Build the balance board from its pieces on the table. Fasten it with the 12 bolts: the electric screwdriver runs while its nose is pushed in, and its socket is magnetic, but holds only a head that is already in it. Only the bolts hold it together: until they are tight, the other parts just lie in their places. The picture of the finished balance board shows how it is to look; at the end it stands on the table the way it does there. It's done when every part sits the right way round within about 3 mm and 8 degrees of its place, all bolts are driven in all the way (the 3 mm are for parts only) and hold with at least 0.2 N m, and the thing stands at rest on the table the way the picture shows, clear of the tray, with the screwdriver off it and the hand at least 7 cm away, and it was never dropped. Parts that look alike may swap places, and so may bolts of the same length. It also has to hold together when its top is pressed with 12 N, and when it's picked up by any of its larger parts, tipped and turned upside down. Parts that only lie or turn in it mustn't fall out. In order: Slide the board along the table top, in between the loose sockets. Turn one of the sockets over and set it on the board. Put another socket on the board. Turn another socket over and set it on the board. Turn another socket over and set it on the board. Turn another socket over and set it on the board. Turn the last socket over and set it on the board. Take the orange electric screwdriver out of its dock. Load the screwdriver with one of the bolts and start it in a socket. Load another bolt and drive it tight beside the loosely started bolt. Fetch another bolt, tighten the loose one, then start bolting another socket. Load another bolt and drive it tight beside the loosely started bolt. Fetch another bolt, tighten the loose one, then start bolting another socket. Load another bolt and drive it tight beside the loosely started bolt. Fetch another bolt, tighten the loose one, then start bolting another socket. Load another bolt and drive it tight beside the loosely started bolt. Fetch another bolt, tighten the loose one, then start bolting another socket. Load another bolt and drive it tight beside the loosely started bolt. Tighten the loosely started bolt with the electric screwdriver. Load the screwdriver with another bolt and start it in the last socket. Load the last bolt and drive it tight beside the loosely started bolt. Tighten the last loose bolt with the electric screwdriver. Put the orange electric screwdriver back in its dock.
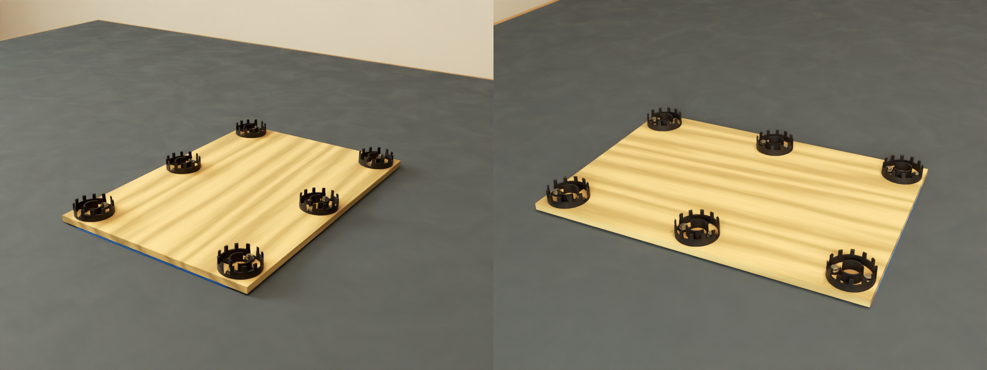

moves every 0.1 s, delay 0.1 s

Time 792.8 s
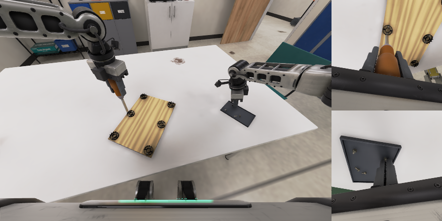C552 R596617348535593487535500594002e601538293 L454577332500600499592500461037e399505289 E500552

R498491500500500502500
R493486498499499504500
R484483494497496508500
R474480491496494514500
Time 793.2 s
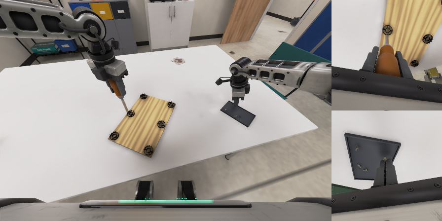C552 R595613348532594487534501594002e602536292 L454577332500600499592500461037e399505289 E500552

R465479487495493520500
R457480483494491524500
R452483481495490526500
R450488480496490527500
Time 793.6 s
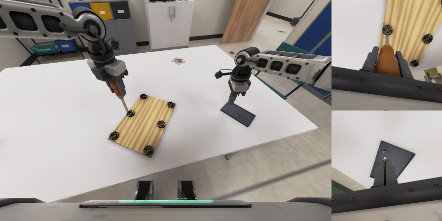C552 R577603341503598482518517597002e608534288 L454577332500600499592500461037e399505289 E500552

R448491479497490528500
R446494479498490529500
R446497480500490529500
R448499480501490529500e502515494
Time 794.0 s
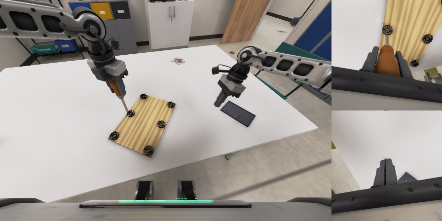C552 R554599333465591477493522597002e610539284 L454577332500600499592500461037e399505289 E500552

R448502481501491529500
R448507482502492529500
R454510482503494527500
R462509484504496524500
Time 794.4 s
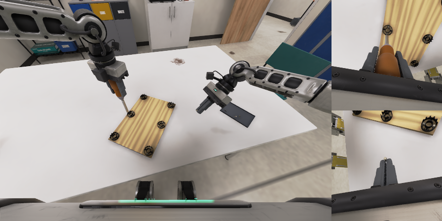C552 R532599324434570472472512595002e609547282 L454574332500600499592500461037e399503288 E500552

R472507488503497518500
R481505493502498512500
R489502496501499506500
R496501498501500502500
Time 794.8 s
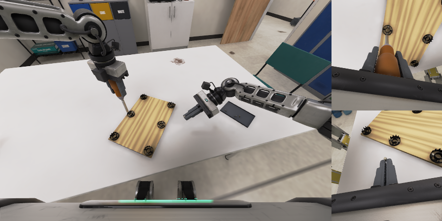C552 R521604320421554472467501594002e607556281 L454577332500600499592500461037e399506289 E500552

hold
hold
hold
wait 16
L502498500
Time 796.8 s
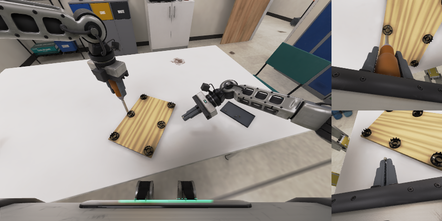C552 R520605320420553472467500594002e607557280 L454577332500600499592500461037e399506289 E500552

L506497499500501500500
L513494497500503500500
L520491495500505500500
R500500500 L527488494500507500500
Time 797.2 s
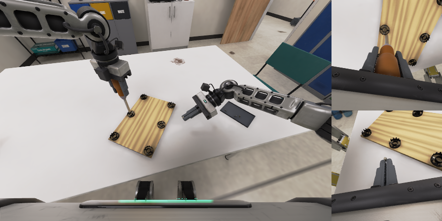C552 R520605320420553472467500594002e607557280 L458576331500600499591500458037e401505290 E500552

L536485494500508500500e524488510
L542484493500509500500
L545486492500509500500
L545488491500509500500
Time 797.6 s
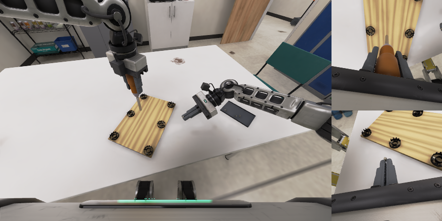C552 R520604320420553472467500594002e607557280 L475569328499600499584500446037e411500294 E500552

L544491491500510500500
L545492491500510499500
L545494491500510499500
L545496491500509499500e538497506
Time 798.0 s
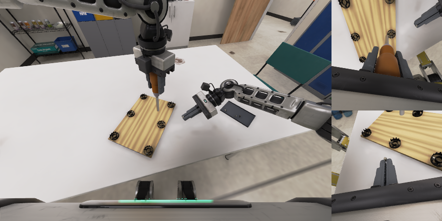C552 R520604320420553472467500594002e607557280 L495565324499600499576500434037e426498300 E500552

Re500497502 L543499491500508500500
L539501492501507500500
L532502494501506499500
L524502496500504499500
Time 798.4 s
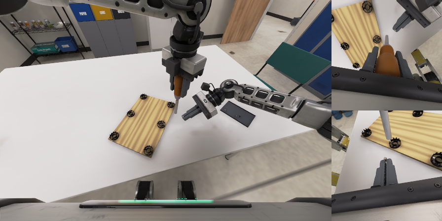C552 R520604320420553472467500594002e607556281 L513566320499600499567500426037e443498302 E500552

L514500498500502500500
L506499499500501500500
L502499500
L501500499
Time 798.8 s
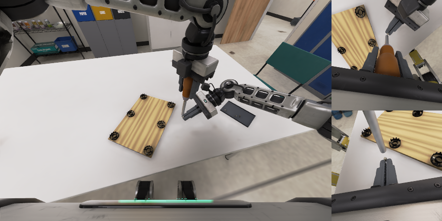C552 R520604320420553472467500594002e607556281 L518566319500600499565500424037e450499303 E500552

L501499499
L501499500
L501499500
hold
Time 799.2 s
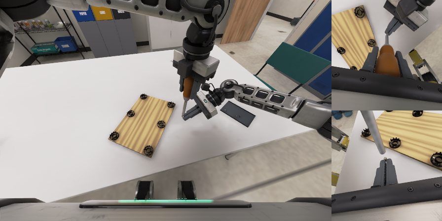C552 R520604320420553472467500594002e607556281 L519566319500600499565500424037e450499303 E500552

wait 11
L500502500
L501504500500501500500
L501505500500502500500
L501505501
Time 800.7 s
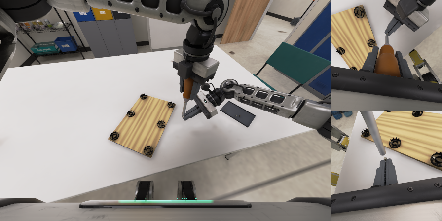C552 R520604320420553472467500594002e607556281 L519567319500600499564500423037e451500303 E500552

L501505500
L501504500
L500502500
hold
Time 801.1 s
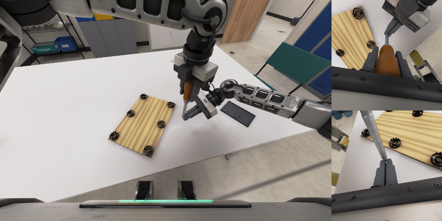C552 R520604320420553472467500594002e607556281 L519570319500600499563500423037e451501303 E500552

L499500500
L500501500
L500501500500498500500
L500500500500496500500
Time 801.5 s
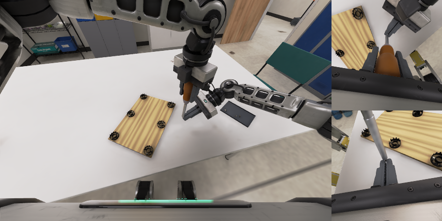C552 R520604320420553472467500594002e607556281 L519570319500600499563500423037e451501303 E500552

R500499500 L500500500500495500500
L500500501500494500500
L500500500501493500500
L499500499501493500500
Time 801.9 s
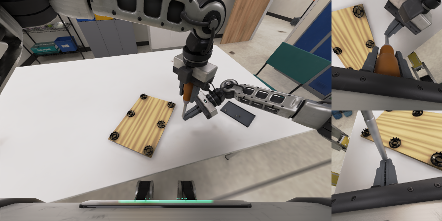C552 R520604320420553472467500594002e607556281 L519571320500600499570499429037e451501303 E500552

L500500499500493500500
L501500500500493500500
L501501500500494500500
L501501500500494500500
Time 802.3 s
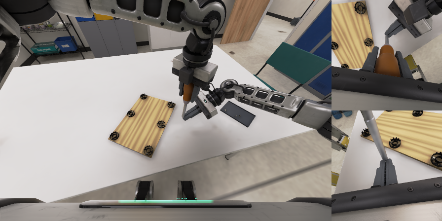C552 R520604320420553472467500594002e608556281 L520571319500600499577500437037e451500303 E500552

L500500500500493500500
L500499500500494500500
L500500500500499500500
L500500500500504500500
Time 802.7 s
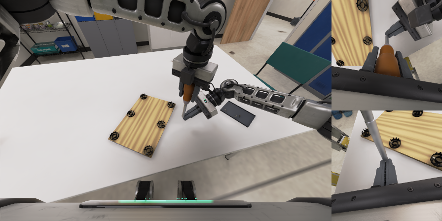C552 R520604320420553472467500594002e607556281 L520571319500600499582500443037e452500303 E500552

hold
hold
hold
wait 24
R500500500500500500515
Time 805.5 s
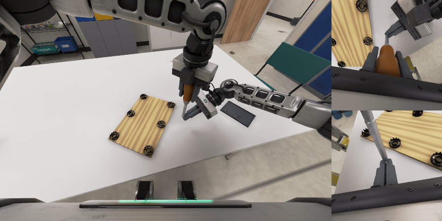C552 R520604320420553472467500594002e607556281 L520571319500600499580500440037e452500303 E500552

R500500500500500500507
L500499500
R501500500 L500496501
R503499500499500500500 L499493502
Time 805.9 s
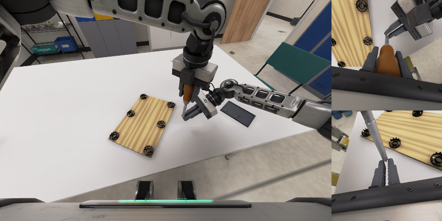C552 R520604320420553472467500594007e607556281 L520571319499600499580500440037e452500303 E500552

R508496501497502499500 L494491506
R512494503493505496500 L488490511500499500500
R519492504486511492500 L480488519500497500500
R526491506479517488500 L474488526500496500500
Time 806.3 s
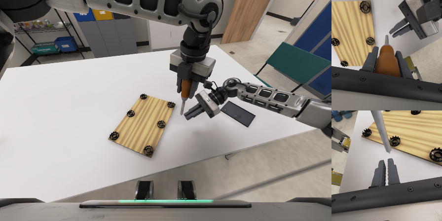C552 R524602321420554472470506595007e609554280 L517568322500600499581500441037e449499303 E500552

R532490506472524484500 L469492531500496500500
R535490505468530482500 L466496533500496500500
R537492505466533481500 L464499534500495500500
R538493506465535481500 L464502534501495500500
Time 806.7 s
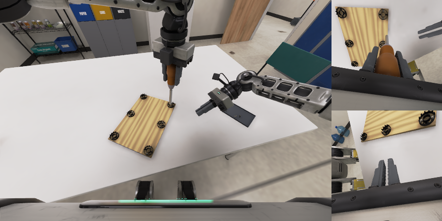C552 R539597323425562478517551584007e617544275 L502564337500600499585499447037e438501303 E500552

R539496507466536482500 L465506535501495500500
R539499507467538483500 L465509534500495500500
R539501507467539484500e508485490 L466513533500496500500
R540502507468540485500 L467515532501496500500
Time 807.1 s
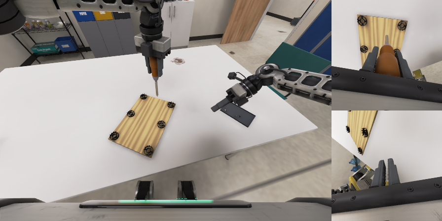C552 R554596326431570483563570535007e620539271 L488567351500600499588499453037e434505304 E500552

R539503507470541486500 L470518530501496501500
R539505505471542487500 L472520527500496501500
R538507505472543488500 L477518521500497500500
R537510505473544489506 L484514515501497500500
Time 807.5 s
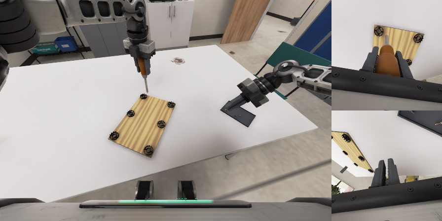C552 R574597329439579491571549450007e623534266 L473576365500600499591500459037e433514307 E500552

R536512505475544490500 L491508508
R534514506476543491500 L497504504
R528517505480537493497e500497501 L499502502500500500500
R519518503485529495500 L500501501e503499500
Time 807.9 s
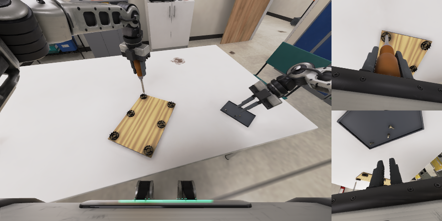C552 R589603331447585498525513404013e624533265 L469580369500600500592500461037e433517307 E500552

R510516502491520497500
R502515501495511498500 L500499501
R498512500498505499500
R497508500
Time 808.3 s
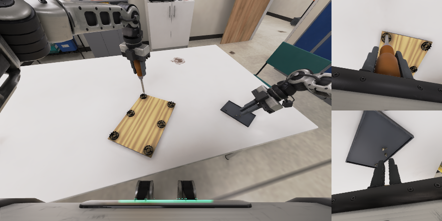C552 R593610332450587500499500400010e623533266 L469580369500600500592500461037e434516307 E500552

R498504499
hold
hold
hold
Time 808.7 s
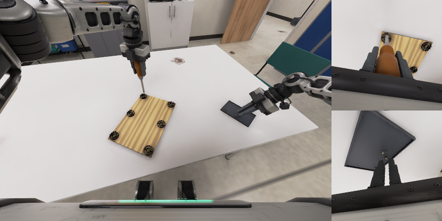C552 R592612332450587501498500400010e623534266 L469580369500600500592500461037e434516307 E500552

hold
hold
hold
hold
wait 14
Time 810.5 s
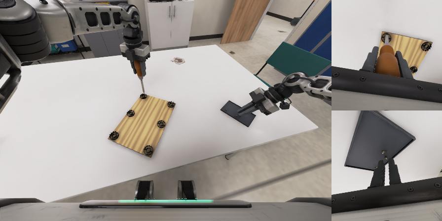C552 R592611332450587501499500400010e623534266 L469580369500600500592500461037e434516307 E500552

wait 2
R499502501500503500500 L500500499
R497504501500509500500 L500501499
R496507500500511500500 L500503499
R495508500500510500500 L500504500
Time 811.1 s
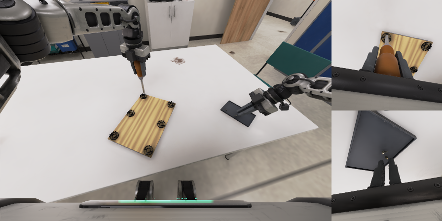C552 R591612332450587504492500400010e624534265 L469580369500600500592500461037e434516307 E500552

R495507500500507500500 L500504500
R497505500 L500503500
L499502500
L500501500
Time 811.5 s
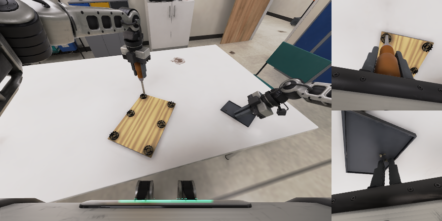C552 R590615332451587509482500402010e624534264 L470582369500600499592500461037e434517307 E500552

R500500500 L500501500
hold
L500500500
L500500500
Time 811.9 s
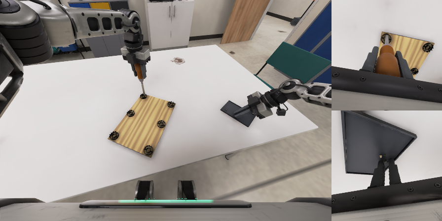C552 R590616332451587509482500402010e624534264 L469583369500600499592500461037e434517307 E500552

hold
hold
L500499500
hold
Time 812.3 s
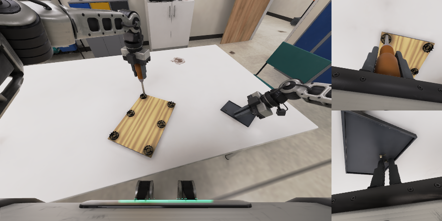C552 R590616332451587509482500402010e624534264 L469584369500600500592500461037e434518307 E500552

L501500500
hold
L500500500
hold
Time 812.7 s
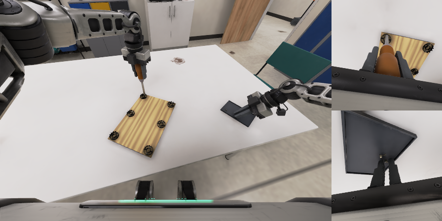C552 R590616332451587509482500402010e624534264 L470584369500600500592500461037e434518307 E500552

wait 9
R500500500500500500503
L500500500
R500500500500500500495
L500501500
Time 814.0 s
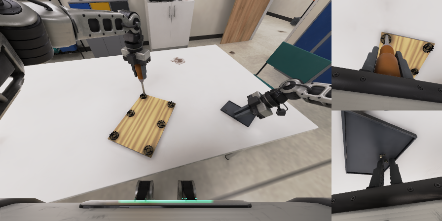C552 R590616332451587509482500402013e624534264 L469584369500600500592500461037e434518307 E500552

hold
hold
L501499499
L501499500
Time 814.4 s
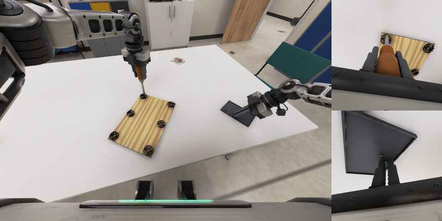C552 R590616332451587509482500402007e624534264 L469585369500600500592500461037e434518307 E500552

R500500500500500500497
hold
L499500499
R500500500500500500508
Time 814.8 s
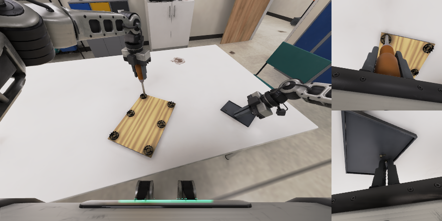C552 R590616332451587509482500402006e624534264 L470585369500600500592500461037e434518307 E500552

L500499498
hold
L501499500
L500500500
